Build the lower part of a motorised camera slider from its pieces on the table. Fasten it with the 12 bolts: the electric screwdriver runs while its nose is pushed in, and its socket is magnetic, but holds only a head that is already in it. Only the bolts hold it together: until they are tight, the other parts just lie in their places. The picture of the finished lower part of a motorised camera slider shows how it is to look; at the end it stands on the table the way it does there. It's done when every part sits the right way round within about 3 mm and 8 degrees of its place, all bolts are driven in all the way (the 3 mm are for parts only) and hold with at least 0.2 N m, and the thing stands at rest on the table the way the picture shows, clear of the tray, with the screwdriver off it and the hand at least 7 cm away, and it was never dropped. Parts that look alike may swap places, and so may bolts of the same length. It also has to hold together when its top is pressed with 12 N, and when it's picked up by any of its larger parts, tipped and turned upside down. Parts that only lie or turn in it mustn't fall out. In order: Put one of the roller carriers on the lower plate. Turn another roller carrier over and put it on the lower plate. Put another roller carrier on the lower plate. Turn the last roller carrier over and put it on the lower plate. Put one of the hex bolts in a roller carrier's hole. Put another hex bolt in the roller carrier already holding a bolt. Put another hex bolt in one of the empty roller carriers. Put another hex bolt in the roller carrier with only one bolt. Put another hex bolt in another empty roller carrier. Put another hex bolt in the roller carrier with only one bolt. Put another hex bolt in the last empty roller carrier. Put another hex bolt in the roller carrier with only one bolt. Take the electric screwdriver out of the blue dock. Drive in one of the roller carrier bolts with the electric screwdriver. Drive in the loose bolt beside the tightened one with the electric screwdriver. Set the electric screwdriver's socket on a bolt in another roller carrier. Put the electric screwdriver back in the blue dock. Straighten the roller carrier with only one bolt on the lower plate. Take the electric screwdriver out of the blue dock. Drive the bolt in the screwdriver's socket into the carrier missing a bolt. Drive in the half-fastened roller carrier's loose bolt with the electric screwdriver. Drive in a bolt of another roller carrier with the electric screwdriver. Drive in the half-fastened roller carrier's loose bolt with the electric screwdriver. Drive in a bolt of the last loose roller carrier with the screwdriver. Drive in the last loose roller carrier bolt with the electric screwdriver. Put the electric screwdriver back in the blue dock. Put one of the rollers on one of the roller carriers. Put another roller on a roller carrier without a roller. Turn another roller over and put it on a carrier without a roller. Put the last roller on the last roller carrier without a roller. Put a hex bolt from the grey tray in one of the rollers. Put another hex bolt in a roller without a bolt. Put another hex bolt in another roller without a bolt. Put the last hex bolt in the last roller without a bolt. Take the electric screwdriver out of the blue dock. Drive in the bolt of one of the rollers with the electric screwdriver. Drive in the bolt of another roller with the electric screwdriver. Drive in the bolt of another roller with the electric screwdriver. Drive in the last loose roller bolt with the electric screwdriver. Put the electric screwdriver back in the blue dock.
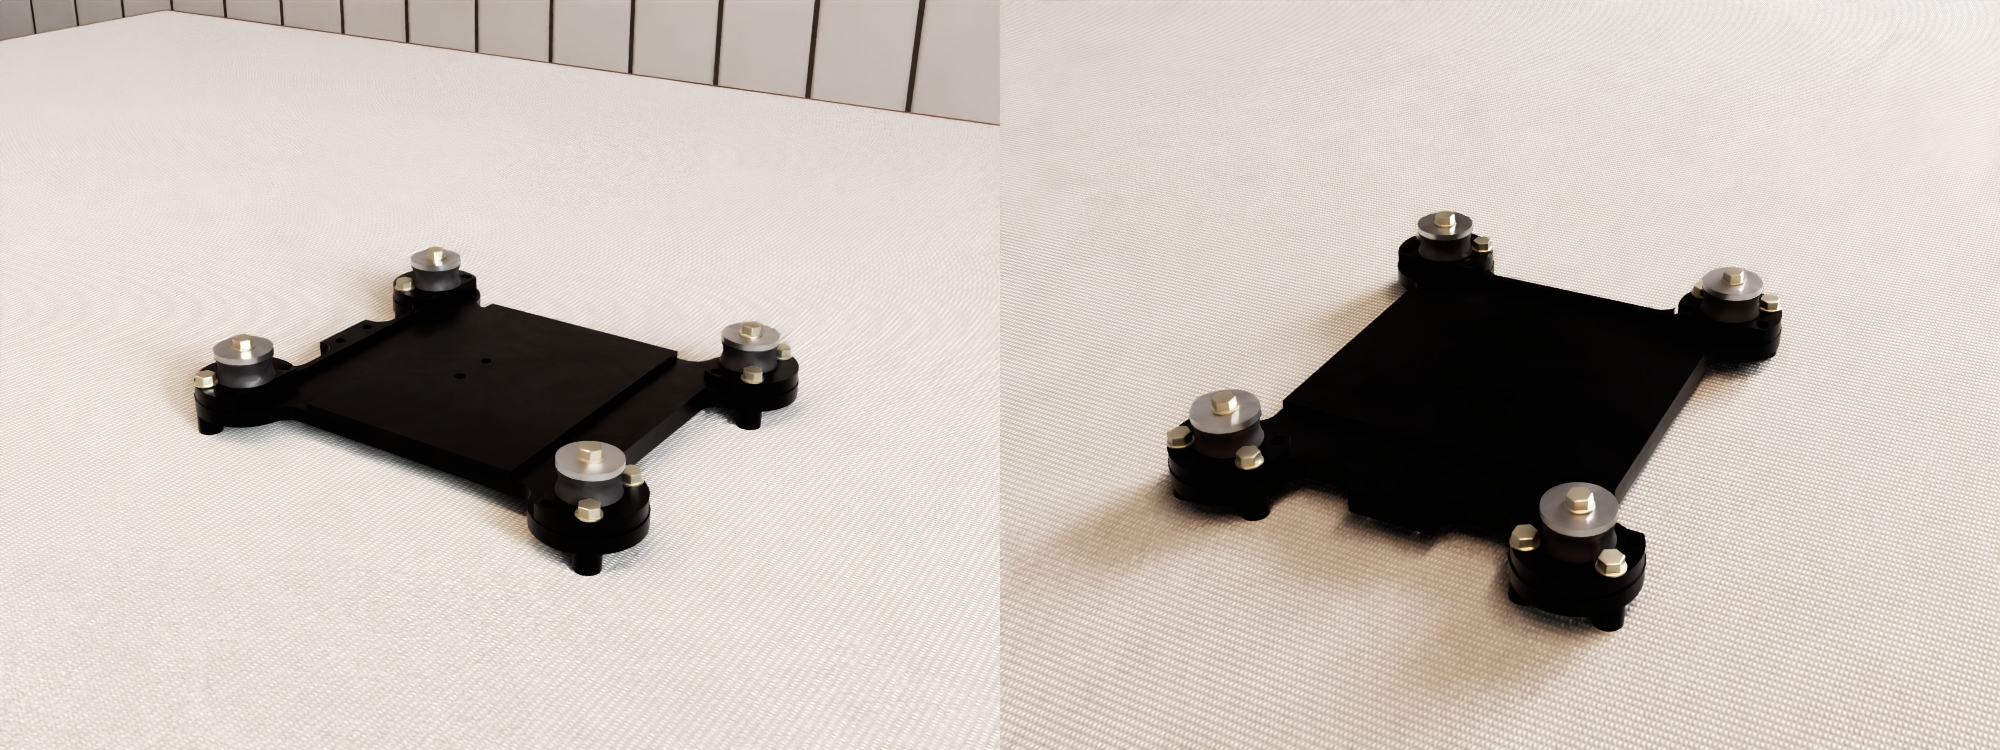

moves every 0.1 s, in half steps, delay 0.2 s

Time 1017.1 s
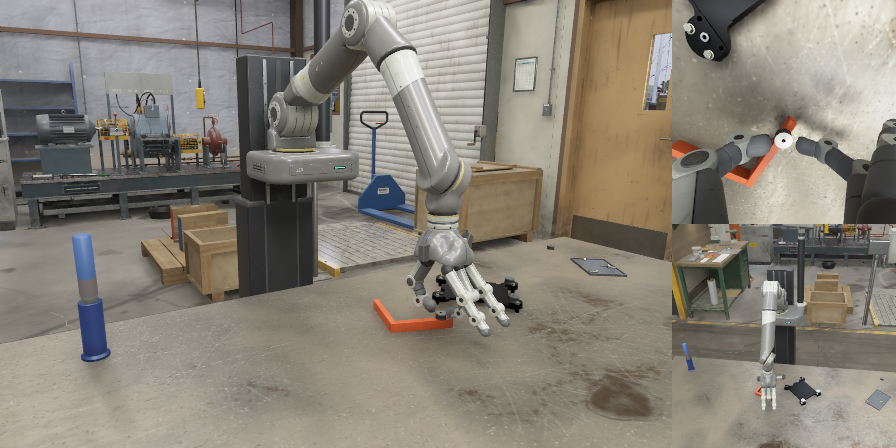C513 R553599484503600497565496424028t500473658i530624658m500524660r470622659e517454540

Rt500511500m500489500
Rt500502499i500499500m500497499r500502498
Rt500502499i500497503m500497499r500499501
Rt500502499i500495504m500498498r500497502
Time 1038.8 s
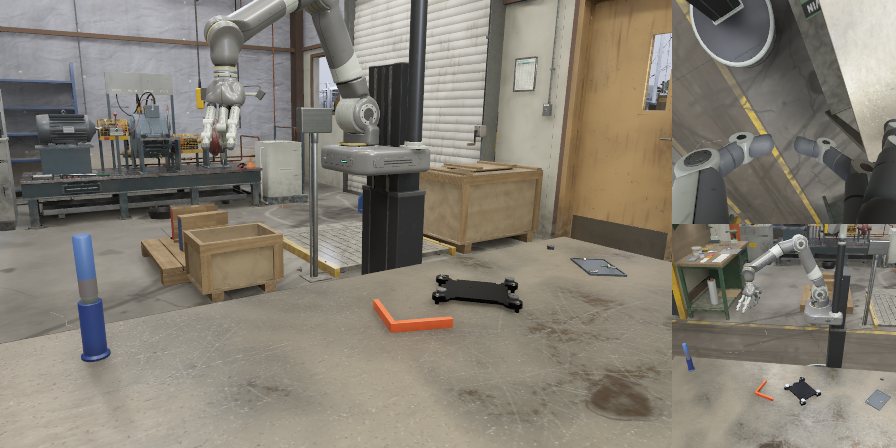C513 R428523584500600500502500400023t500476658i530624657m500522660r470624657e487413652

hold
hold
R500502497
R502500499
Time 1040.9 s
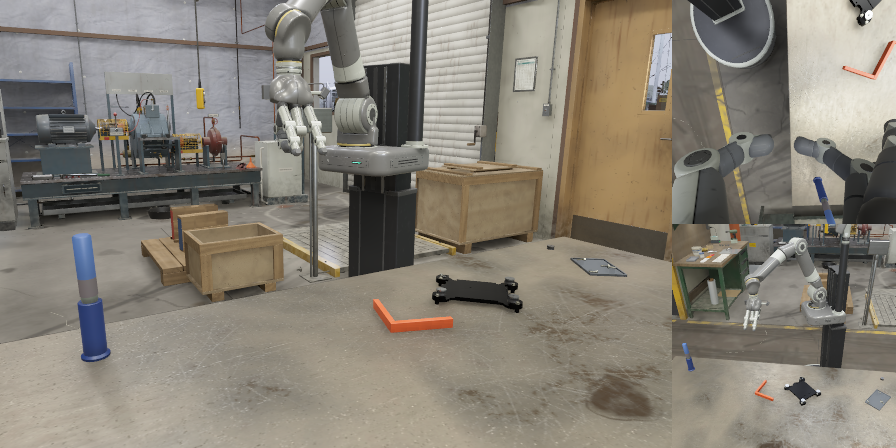C513 R480523543500600500547500412023t500476658i530624657m500522660r470624657e499413631

R517500496500496500500 B509501577
R514500498498496501500 B509501580
R510500499 B509501582
R508500501500498500500 B510501583
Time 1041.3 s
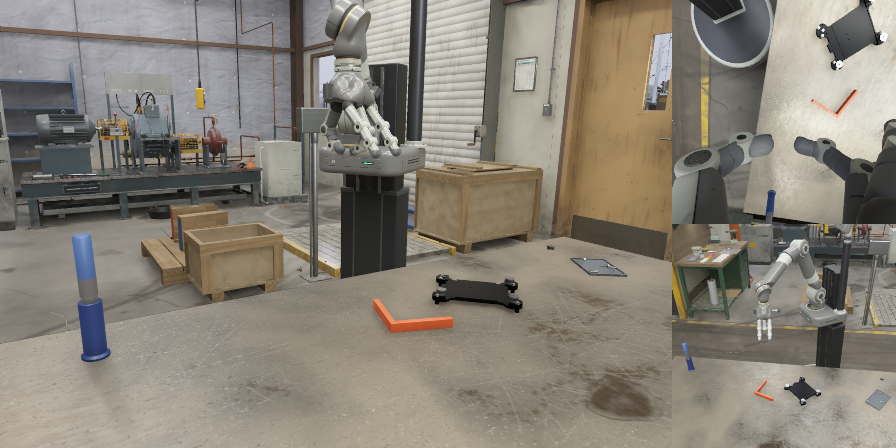C513 R511523533500600501566500425023t500476658i530624657m500522660r470624657e507413624

R506500500 B510501583
R503500500 B510501583
B509501583
B509501583
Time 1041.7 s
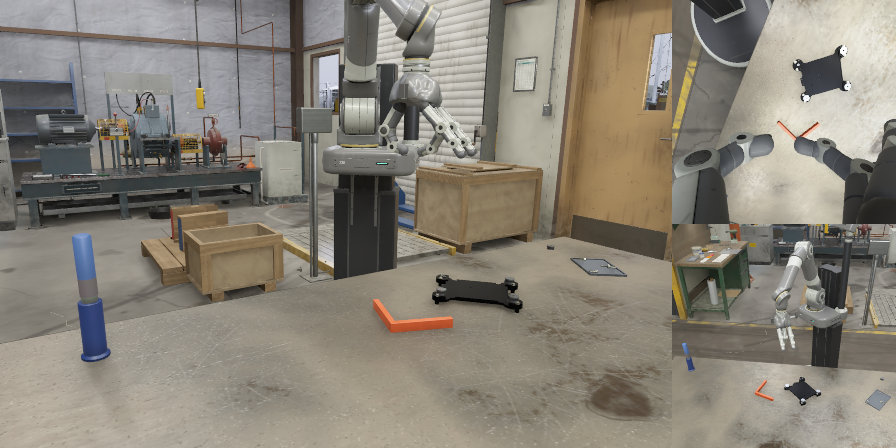C513 R552523531500600500585501448023t500476658i530624657m500522660r470624657e523413617

B509501581
R496500498 B509501578
R492500496500502500500 B509501575
R488500495 B509501573
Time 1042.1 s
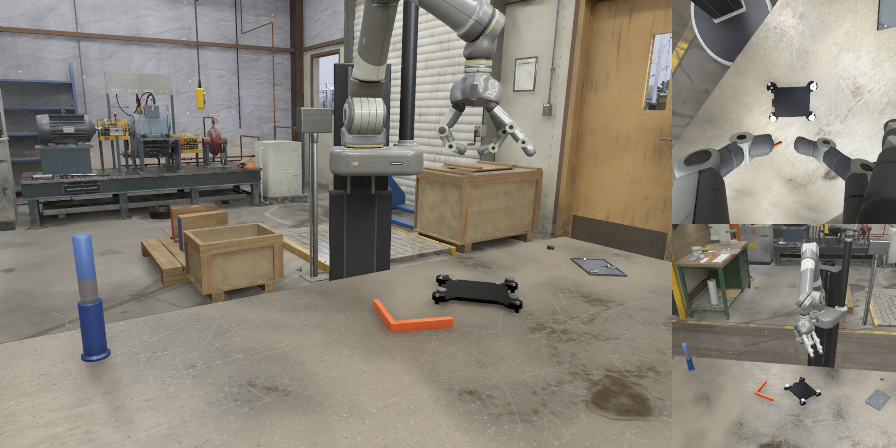C513 R586523539499600500596501471023t500476658i530625657m500522660r470624657e537413614

R489500493500502500500 B508501569
R489500493500502500500 B507501565
R485498492499504498500 B507501561
R485498489499504498500 B507500556
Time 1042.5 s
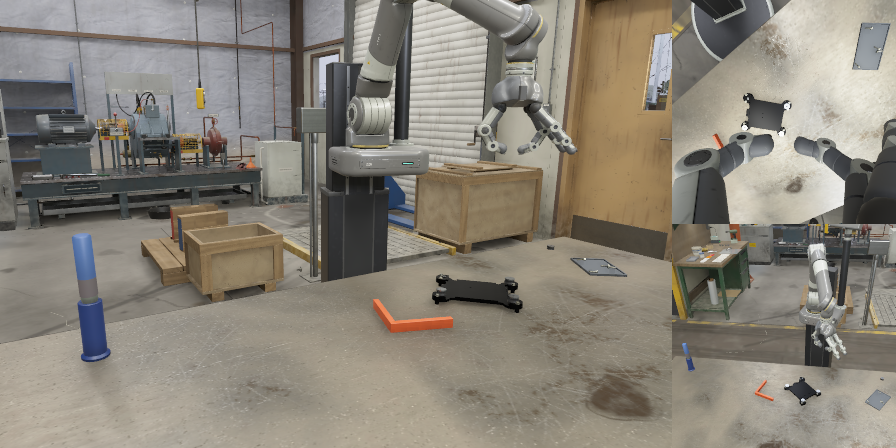C513 R611523550499600500600501491023t500476658i530624657m500522660r470624657e548413615

R484500487500504500500 B506500551
R483500486500504500500 B505500546
R483500486500504500500 B504500540
R483500483500506500500 B504500534
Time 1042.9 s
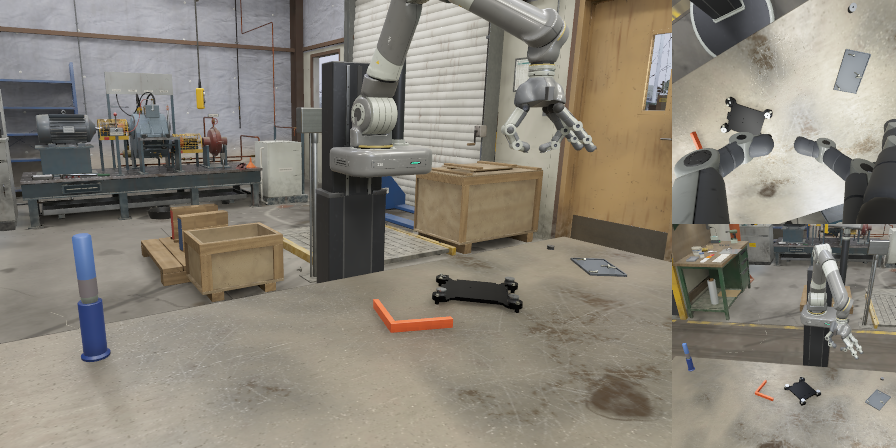C513 R626523560500600500600500504023t500476658i530624657m500522660r470624657e555413617

R482500481500506500500 B503500528
R483500480500504500500 B502500521
R480498480500506500500 B502500515
R479500478502506499500 B501500509
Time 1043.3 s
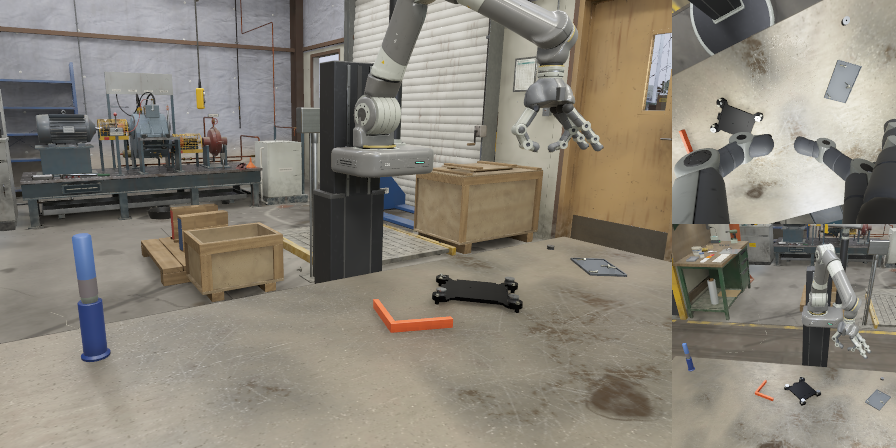C513 R632523564500600500600500509023t500476658i530624657m500522660r470624657e559413618

R482500479502506499500
R482500481500506500500
R486498486
R491500492
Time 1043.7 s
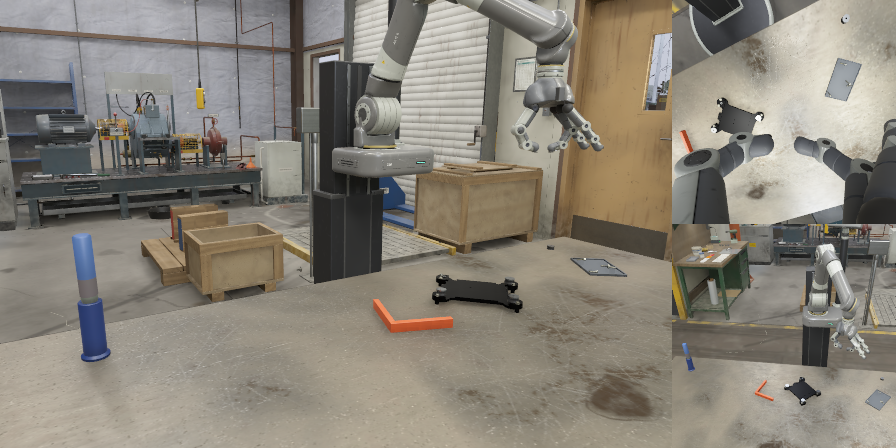C513 R630523562500600500600500506023t500476658i530624657m500522660r470624657e559413617

hold
R500500500
hold
hold
hold
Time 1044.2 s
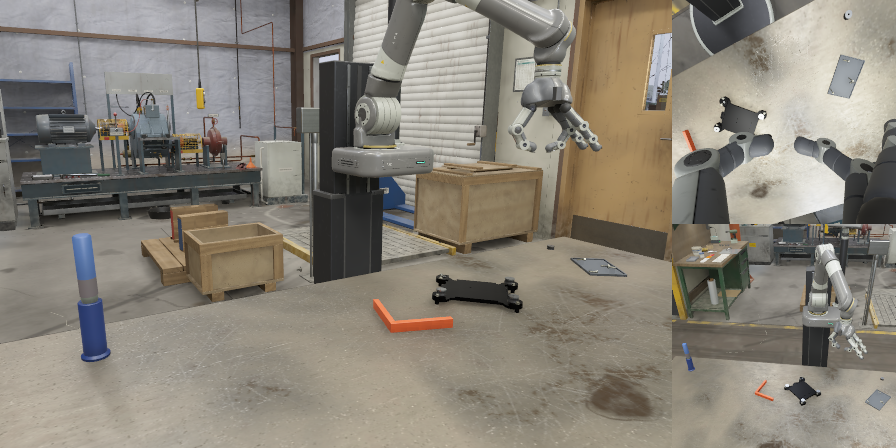C513 R628523560500600500600500505023t500476658i530624657m500522660r470624657e558413617

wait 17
R501504504t500498500m500502500
R509514514500504500500
R516528528500506500500
R526542543500508500500
R534552555499512498500
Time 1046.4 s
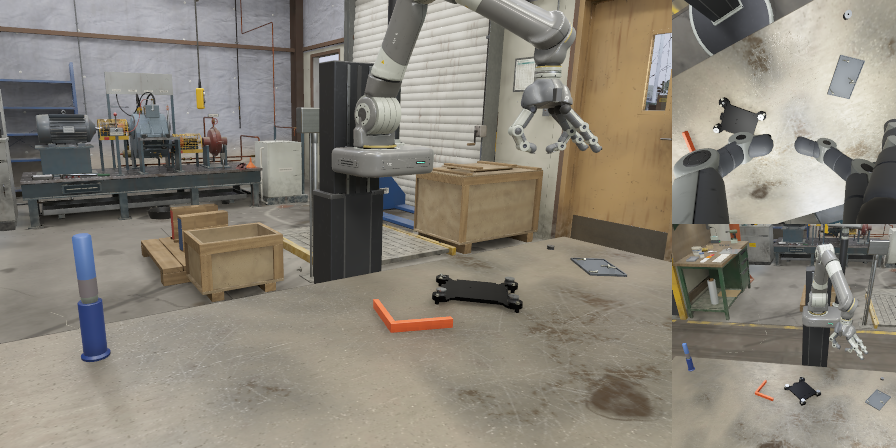C513 R629524561500600500600500504026t500475658i530624657m500523660r470624657e558413617

R536558561500514497500
R537560566500514497500
R539560564499514498500
R539562564499512498500
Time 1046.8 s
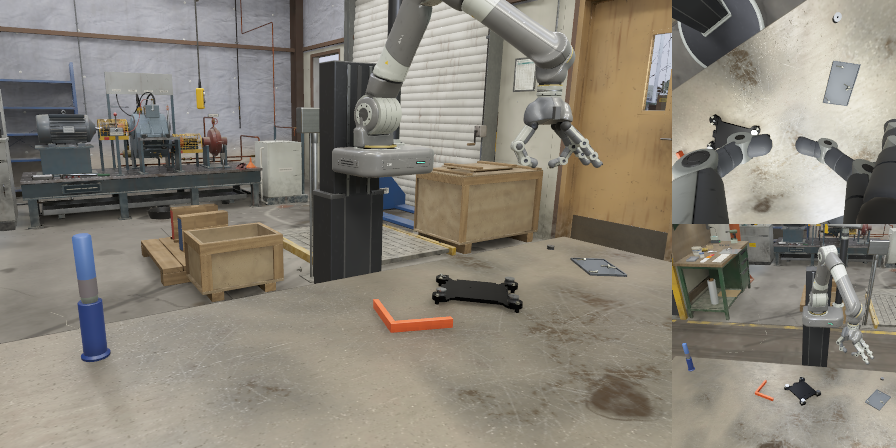C513 R636535573500600500600500495027t500474658i530624657m500524660r470624657e563414617

R539562564500512497500
R539560564500514497500
R537560566500514497500
R537560566500514497500
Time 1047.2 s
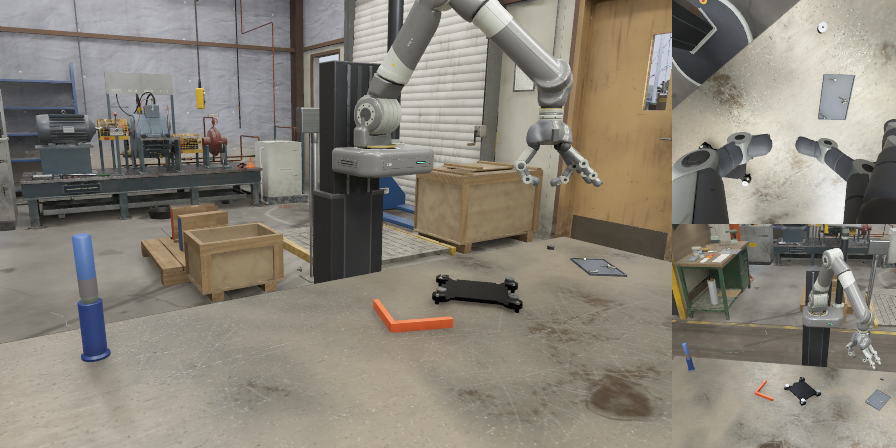C513 R646551589501600500599499483027t500474658i530624657m500524660r470624657e575419618

R539560564500512497500
R539560564500512497500
R539560564500514497500
R539560564499514498500
